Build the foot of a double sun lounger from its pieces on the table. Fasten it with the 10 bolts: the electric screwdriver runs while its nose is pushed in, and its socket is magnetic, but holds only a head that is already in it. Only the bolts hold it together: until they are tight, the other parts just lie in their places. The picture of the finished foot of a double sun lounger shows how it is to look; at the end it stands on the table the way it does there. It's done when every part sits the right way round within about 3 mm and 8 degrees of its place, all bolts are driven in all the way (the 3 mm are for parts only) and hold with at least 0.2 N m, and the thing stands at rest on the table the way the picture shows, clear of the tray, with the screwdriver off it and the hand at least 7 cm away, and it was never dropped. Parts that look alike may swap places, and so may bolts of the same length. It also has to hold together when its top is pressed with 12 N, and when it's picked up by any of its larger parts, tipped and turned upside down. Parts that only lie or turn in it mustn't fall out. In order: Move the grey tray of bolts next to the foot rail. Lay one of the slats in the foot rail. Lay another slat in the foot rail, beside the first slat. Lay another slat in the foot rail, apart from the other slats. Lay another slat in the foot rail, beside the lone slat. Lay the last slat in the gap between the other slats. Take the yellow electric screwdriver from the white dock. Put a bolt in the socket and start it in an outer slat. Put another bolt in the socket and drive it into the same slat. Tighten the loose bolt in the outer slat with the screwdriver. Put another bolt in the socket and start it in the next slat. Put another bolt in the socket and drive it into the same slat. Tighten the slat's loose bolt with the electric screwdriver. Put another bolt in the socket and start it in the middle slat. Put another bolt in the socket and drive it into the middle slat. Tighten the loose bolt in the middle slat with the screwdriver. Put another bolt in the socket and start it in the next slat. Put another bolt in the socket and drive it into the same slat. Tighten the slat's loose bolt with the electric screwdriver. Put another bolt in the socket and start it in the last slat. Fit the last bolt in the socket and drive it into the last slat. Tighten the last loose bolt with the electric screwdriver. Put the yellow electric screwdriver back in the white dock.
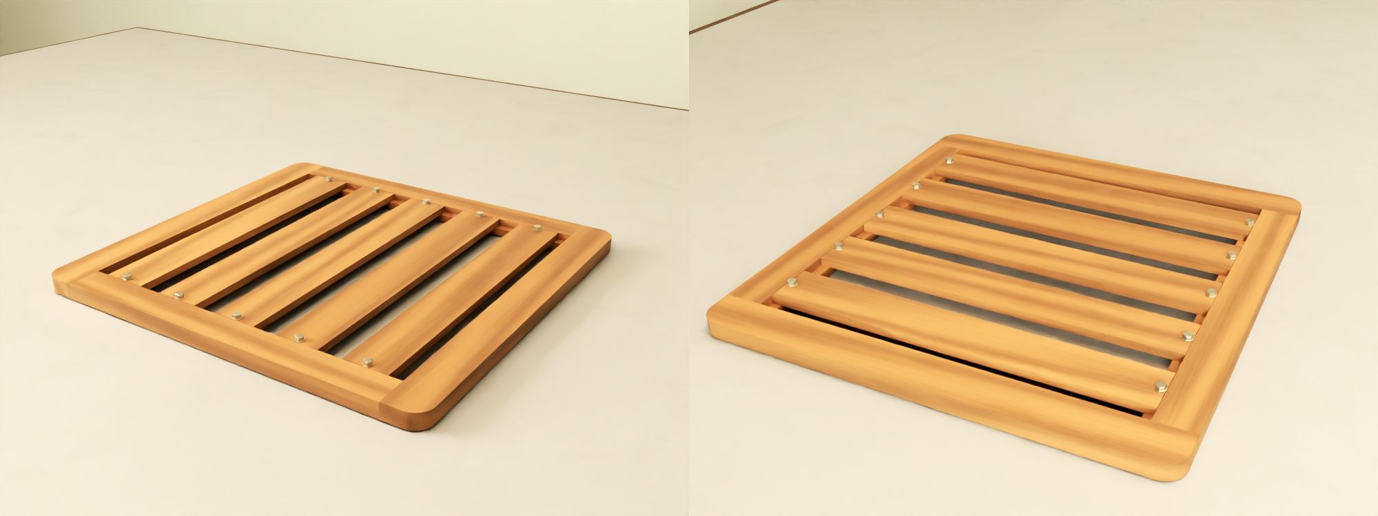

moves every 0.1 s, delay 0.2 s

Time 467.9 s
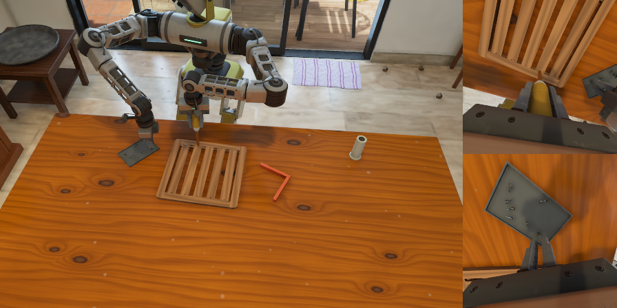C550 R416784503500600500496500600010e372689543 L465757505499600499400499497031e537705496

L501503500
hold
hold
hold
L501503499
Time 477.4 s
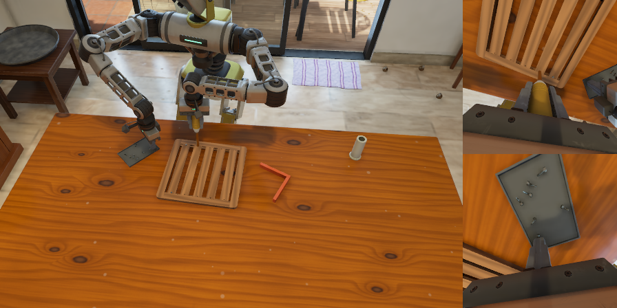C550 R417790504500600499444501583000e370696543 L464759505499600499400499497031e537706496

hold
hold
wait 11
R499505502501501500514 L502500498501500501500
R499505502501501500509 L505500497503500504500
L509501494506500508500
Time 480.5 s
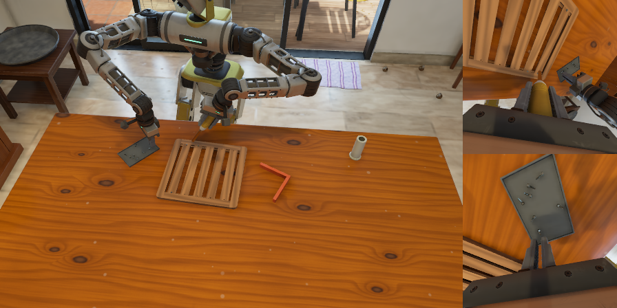C550 R417784505500600500444500583008e369692544 L474745495452588506412452495031e568708512

hold
hold
L500500500
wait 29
R500502500500499500500
R499505500500498500500
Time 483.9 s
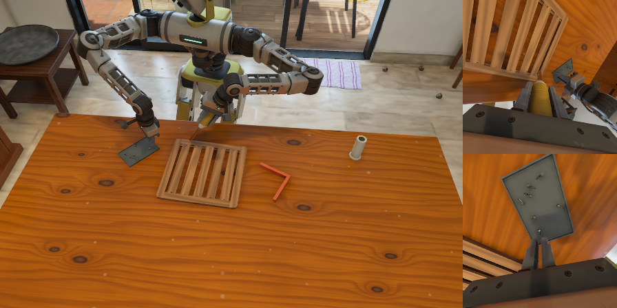C550 R417784505500600500444500583008e369692544 L473743494450586501414450496031e569707514

R498507501500497500500
R499509501500496500500
R499508501
R499507500500498500500
R499506500
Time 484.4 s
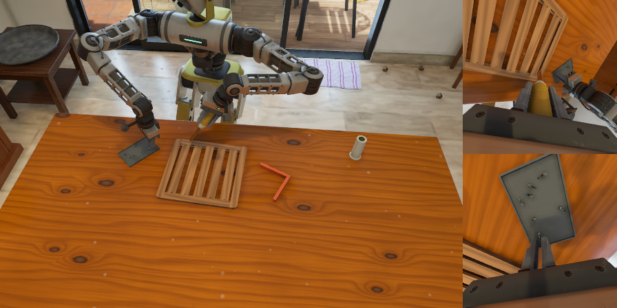C550 R416788505500600500440500580008e369694544 L473743494450586501414450496031e569707514

R499506500
R499505500
R500503500
R500502500
hold
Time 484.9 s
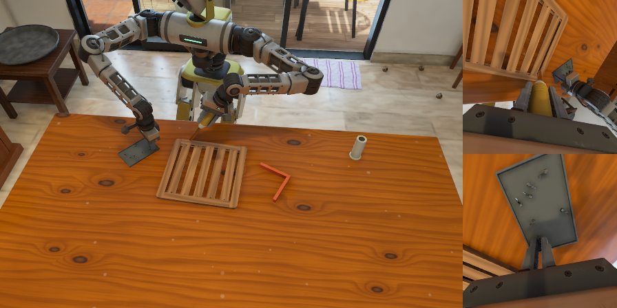C550 R416791505500600500439500580008e369696543 L473743494450586501414450496031e569707514

R500501500500500500492
hold
hold
hold
hold
hold
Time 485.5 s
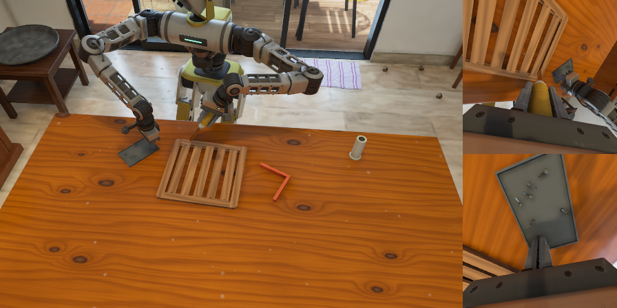C550 R416791505500600500440500580002e369696543 L473743494450586501414450496031e569707514

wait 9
R500499500
R500496500
R499490500499499499500
R499484500499497499500
R499484500500491496500
R497487499499484493500
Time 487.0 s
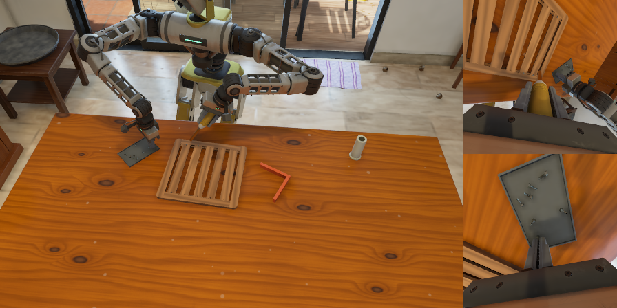C550 R415788505501600499439501579002e368695544 L473743494450586501414450496031e569707514

R496493498498477490500
R496496498496473488500
R495498498494471487500 L500499500
R495498498493471487500 L500498500
R495498498492471488500
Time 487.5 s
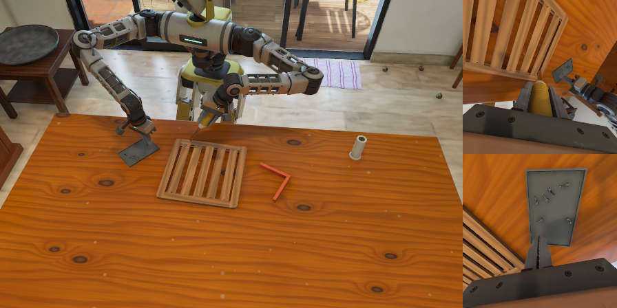C550 R414783504520598498413518546002e358697553 L473743494450586501414450496031e569707514

R495498498490472488500
R494498498489472488500 L499499499
R494498498487472487500 L499498500
R494498498486473487500 L495498500
R494497498485473488500 L488498501
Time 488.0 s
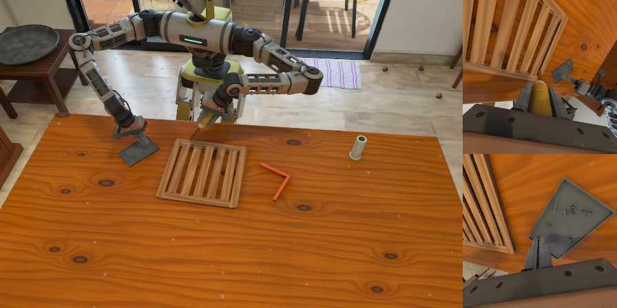C550 R411782503540592497408540499002e352704560 L473742494450586501414450496031e569707513

R494497498483474488500 L476498501
R494498498482476488500 L465498501e470498477
R494498499481477489500e497515510 L458499501
R494497498480477489500 L456499502e461499477
R494496497478477488500e500513506 L457499504
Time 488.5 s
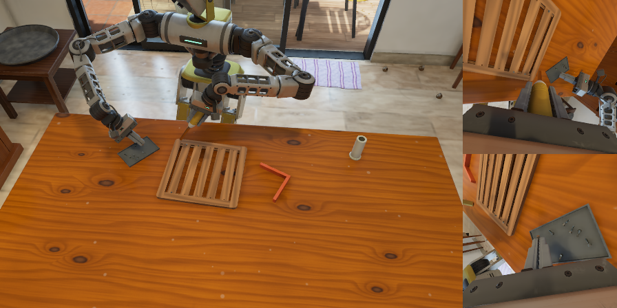C550 R408781502561579496432550447002e348715568 L461742494450587501413450496031e561707507

R494499499478478488500 L457501505
R494495498476480488500 L456497504
R494498499476481489500 L456499505
R493496498476482489500 L457500503
R495496498477485490500 L460503503
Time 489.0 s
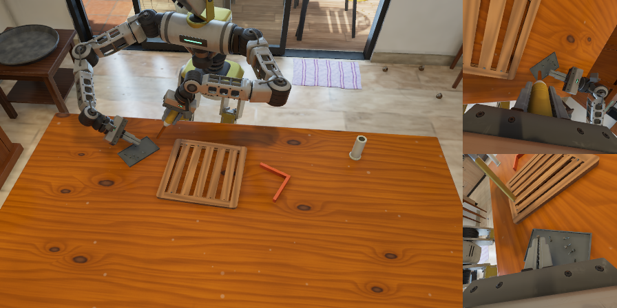C550 R405778501579561494470530410002e348722571 L438742496450587501413450496031e539705496

R496497499482489492500 L467507503
R497498500487492495500 L475511502
R499499500493496497500 L485512500
R500500500497499499500 L492509499
L496505500
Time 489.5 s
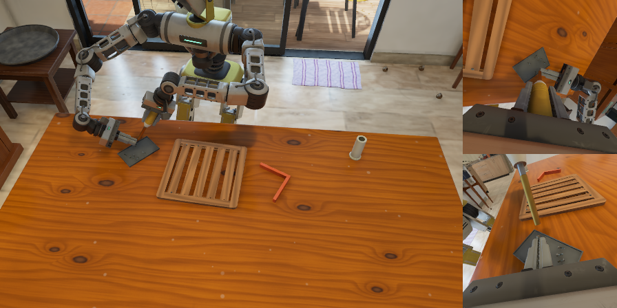C550 R402777500588547495493501400002e350729572 L419746497450587501413450496031e519707493

hold
hold
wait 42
L500500502
L500500504
L499501505
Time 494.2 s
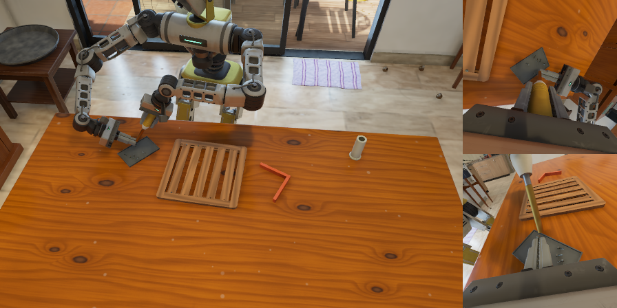C550 R402777500588547494493500400002e350730572 L418748497450586501414450496031e518708493

L499501504
L499501502
L499501501
L499502500
L499503500
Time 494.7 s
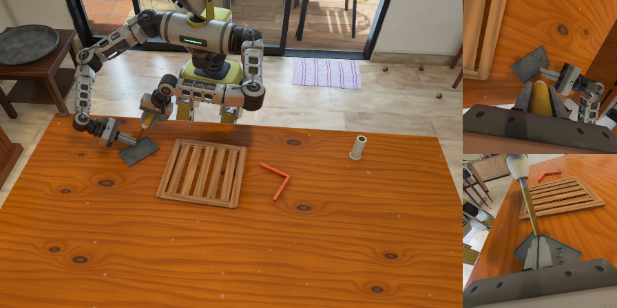C550 R402777500588547494493500400002e350730572 L418748499450586501414450496031e517708493

L498502500
L498502500
L497502500
R501497499500499501500 L497502500
R501497499500499505500 L497502500
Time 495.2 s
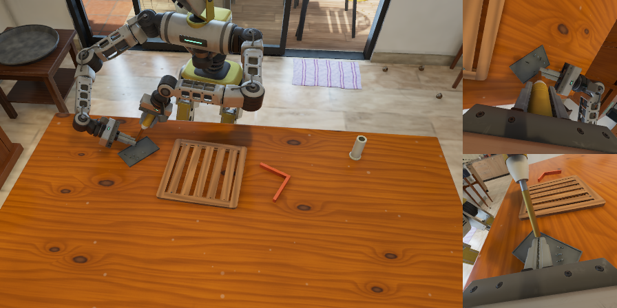C550 R402777500588548494493500400002e350730572 L417749499450586502414450496031e517709493

R501496499500500508500 L498503500
R501496500500500510500 L497504500
R501497500500499510500 L497506500
R501496499500499508500 L497506500
R502496500500500505500 L498505501
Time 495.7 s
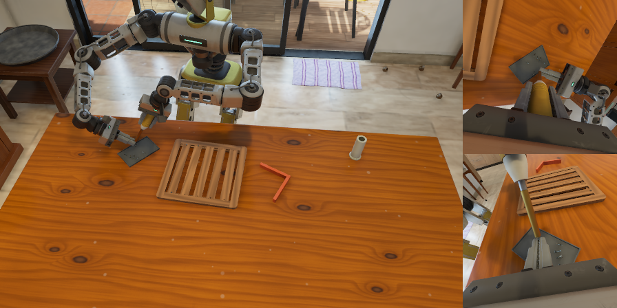C550 R401777500581558495493500400002e349726572 L416750499450586502414450496031e516709493

L500502501
L501499501
R502496499 L502497500
L502497500
hold
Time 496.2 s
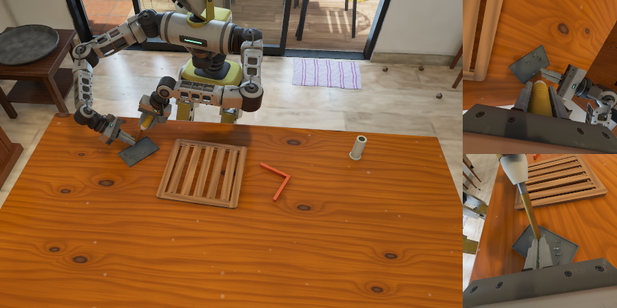C550 R401777500576565495493500400002e348724572 L416750499450586501414450496031e516709493

hold
hold
hold
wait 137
R500499500500500499514
R501500500500500500507
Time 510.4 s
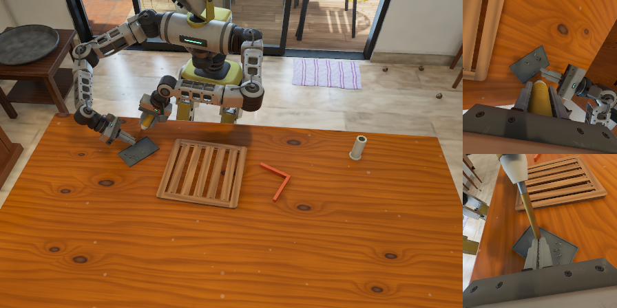C550 R401777500576565495494500400002e348724572 L417749499449586501414449496031e517709493

hold
R500500500
hold
R498498500 L500497500
R496496500 L502494500
R493494500502501500500 L507490497
